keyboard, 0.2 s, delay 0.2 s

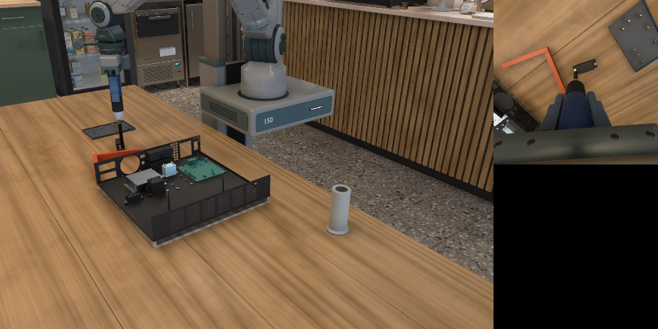R -370 373 1229, -1 100 0, -10 0 100, 33. Base. Camera 1304, 0 43 90, 100 0 0

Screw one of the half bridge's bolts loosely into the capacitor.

> a3 r1 s1 x10
